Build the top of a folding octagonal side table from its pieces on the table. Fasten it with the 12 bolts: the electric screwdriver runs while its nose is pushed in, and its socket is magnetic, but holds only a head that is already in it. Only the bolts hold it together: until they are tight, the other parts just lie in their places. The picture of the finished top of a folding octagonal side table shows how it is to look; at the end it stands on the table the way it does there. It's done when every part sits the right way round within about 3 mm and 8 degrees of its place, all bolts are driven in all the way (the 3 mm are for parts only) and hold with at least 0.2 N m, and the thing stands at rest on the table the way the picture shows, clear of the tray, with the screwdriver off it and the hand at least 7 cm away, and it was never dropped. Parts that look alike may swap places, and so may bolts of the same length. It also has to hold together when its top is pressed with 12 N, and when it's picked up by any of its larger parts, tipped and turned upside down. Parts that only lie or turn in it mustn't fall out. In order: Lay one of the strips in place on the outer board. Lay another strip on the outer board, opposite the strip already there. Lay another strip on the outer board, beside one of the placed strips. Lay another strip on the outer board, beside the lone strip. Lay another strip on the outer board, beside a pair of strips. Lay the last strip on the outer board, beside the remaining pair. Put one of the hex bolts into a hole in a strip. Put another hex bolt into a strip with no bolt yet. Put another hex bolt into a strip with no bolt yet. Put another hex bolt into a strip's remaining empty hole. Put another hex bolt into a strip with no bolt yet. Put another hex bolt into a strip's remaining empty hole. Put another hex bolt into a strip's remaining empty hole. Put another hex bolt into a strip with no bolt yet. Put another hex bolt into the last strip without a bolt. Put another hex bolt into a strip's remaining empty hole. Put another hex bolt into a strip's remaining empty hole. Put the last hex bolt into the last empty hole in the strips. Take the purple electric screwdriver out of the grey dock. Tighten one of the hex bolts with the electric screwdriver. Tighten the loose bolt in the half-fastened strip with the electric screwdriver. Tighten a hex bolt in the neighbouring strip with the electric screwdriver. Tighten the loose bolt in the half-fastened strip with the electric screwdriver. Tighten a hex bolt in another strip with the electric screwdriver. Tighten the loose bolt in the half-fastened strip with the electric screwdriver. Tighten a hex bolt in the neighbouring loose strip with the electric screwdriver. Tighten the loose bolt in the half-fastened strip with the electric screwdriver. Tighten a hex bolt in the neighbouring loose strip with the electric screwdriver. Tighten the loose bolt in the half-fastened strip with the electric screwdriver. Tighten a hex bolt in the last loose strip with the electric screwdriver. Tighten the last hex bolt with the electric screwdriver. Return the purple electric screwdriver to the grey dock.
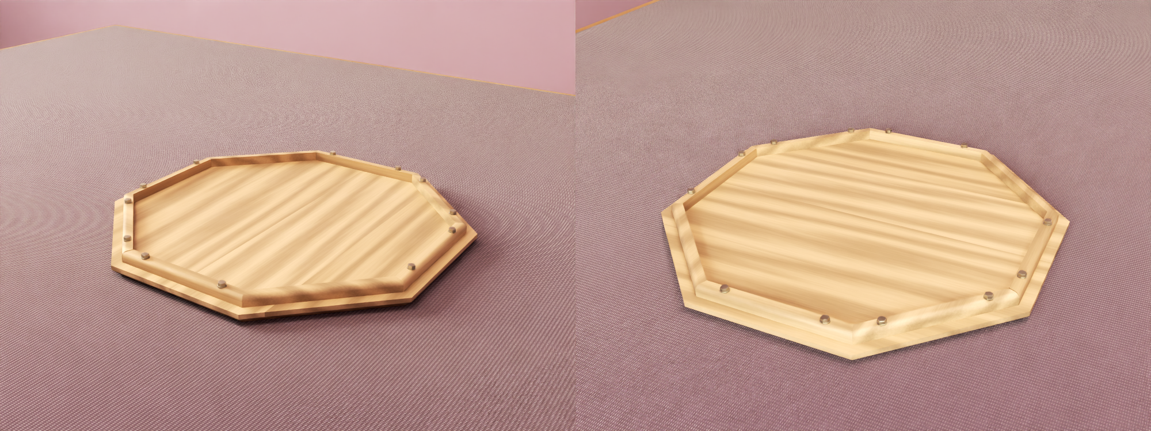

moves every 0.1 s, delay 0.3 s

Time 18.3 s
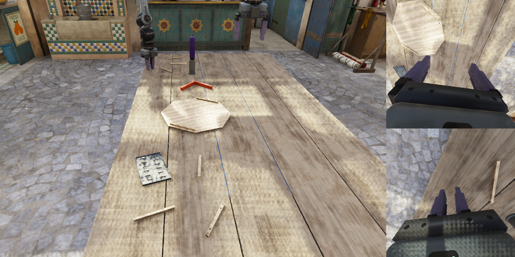C532 R434638648500600500571500570023e425494672 L560557518501600500600499502094e583519603

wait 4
R501500501500500500508
R503500506
R506500514
R510501524
R515503532
R519504537
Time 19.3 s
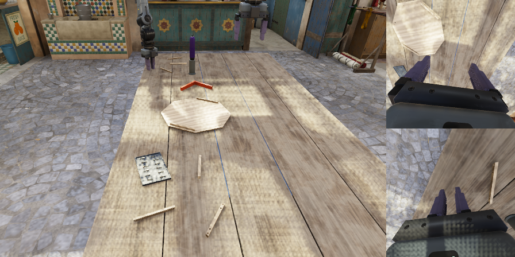C532 R435638650500600500571500570031e426494672 L560557517501600500600499502094e583519603

R519503538
R517504535
R515506530500499500500
R512509520
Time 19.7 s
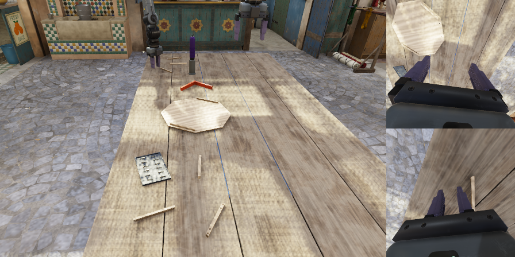C532 R442640665500600500571500570031e430494677 L560557518501600500600499502094e583519603

R505512509
R500511502
R500508501
R500505501
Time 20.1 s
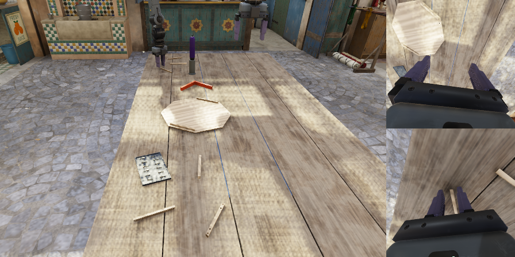C532 R447643676500600500571500571031e437495679 L560557518501600500600499502094e583519603

hold
hold
R500500500500500500468
hold
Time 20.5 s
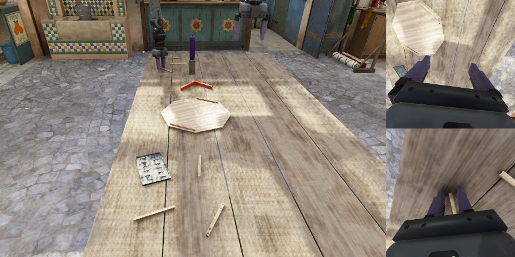C532 R447646676500600500571500571031e440499677 L560557518501600500600499502094e583519603

hold
hold
hold
hold
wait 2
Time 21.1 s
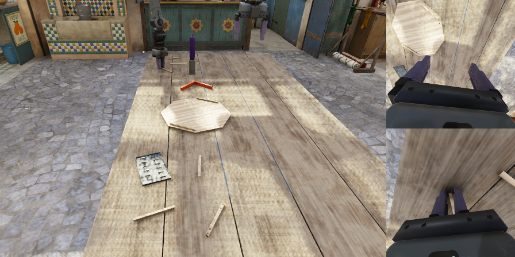C532 R447646676500600500571500571012e440499677 L560557518501600500600499502094e583519603

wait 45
R500496500
R500490499
R497484497
R494479491498500501500
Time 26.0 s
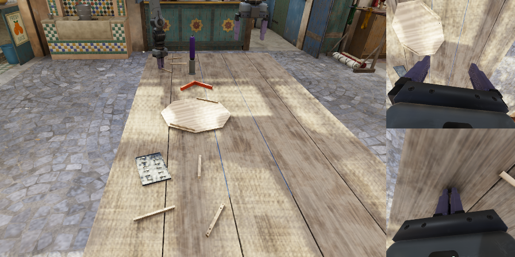C532 R447646676500600500571500571009e440499677 L560557518501600500600499502094e583519603

R489477478497500503500
R485479466496500505500
R484482456494500506500
R487484451493500507500
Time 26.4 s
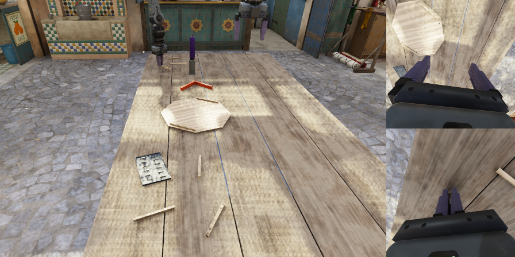C532 R446639674499600499571501571009e435493681 L560557517500600500600500502094e583519603

R489488448493500507500
R493492446493500507500
R498493445493500508500
R503494446493500508500
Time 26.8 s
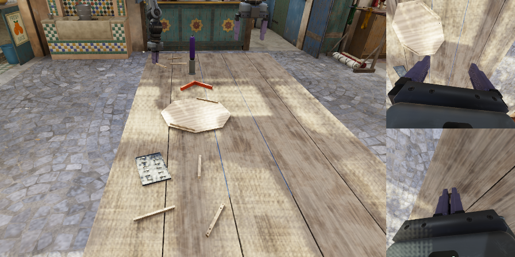C532 R439631656490599491570513570009e429488682 L560557518501600500600500502094e583519603

R509496447493500508500
R513498449492500509500
R517501453492500509500
R519504459492500508500
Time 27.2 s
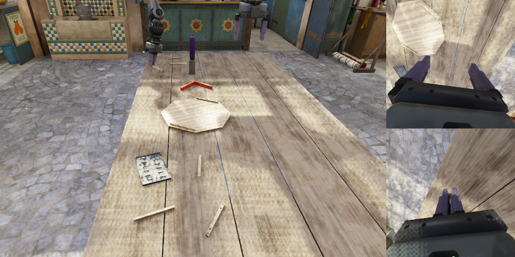C532 R438627631479596481568528568009e431493678 L560557518501600499600499502094e583519603

R515505470494500507500
R510505482496500505500
R504503491
R502501497499500501500
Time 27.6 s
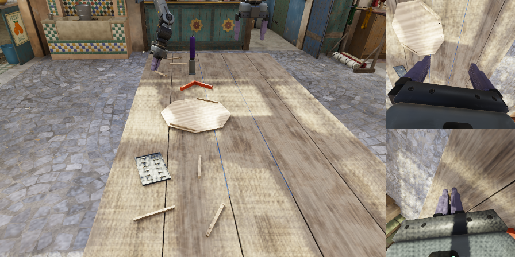C532 R445628610467590470563544564009e441504671 L560557517501600499600499502094e583519603

R500500499
hold
hold
hold
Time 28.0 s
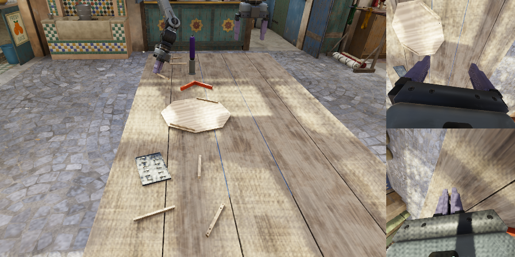C532 R447629605463587467561550562009e446508668 L560557517501600499600499502094e583519603

R500500500
hold
B502500495
B507500485
B513501473
B519501462
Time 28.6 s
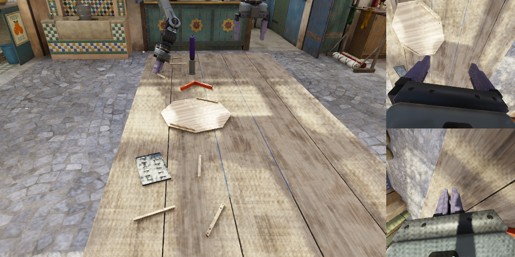C532 R447629605463587467561550562009e446508668 L559557517501600500600499502094e583519603

B524501452
B528501443
B532501436
B534500430
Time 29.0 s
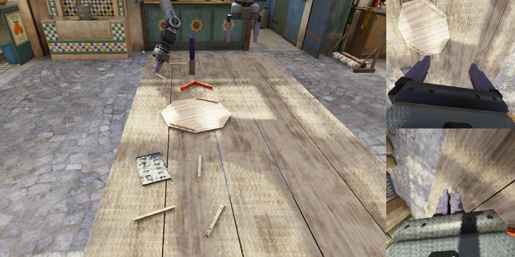C532 R445629606460587470566550556009e449508669 L549557509501600500600499492094e581519593

B536500427
B537500425
B536500426
B535500429
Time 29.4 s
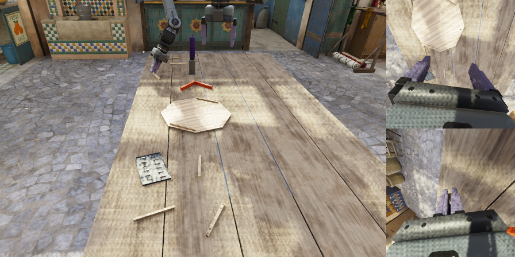C532 R441629610455587479576550541009e457508670 L522557493501600499596499472094e572519570

B533501433
B529501439
B525501447
B521500456
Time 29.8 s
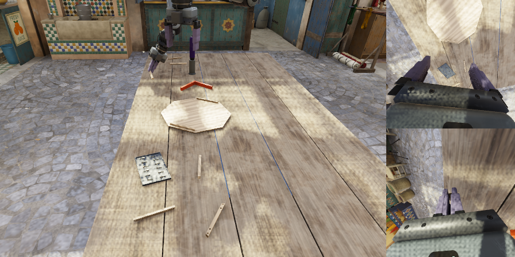C532 R437629614451587490584550523009e467508670 L490557482500600499587499451094e556519546

B516500467
B511501479
B505501491
hold
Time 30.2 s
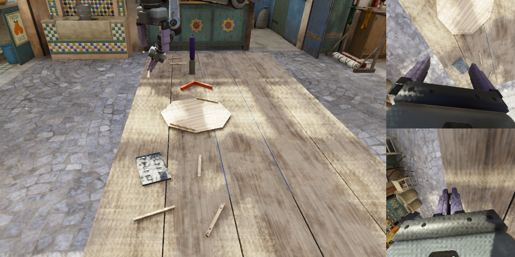C532 R435629618450587498586550510009e474508668 L467557479500600499579499438094e541519531

hold
hold
hold
hold
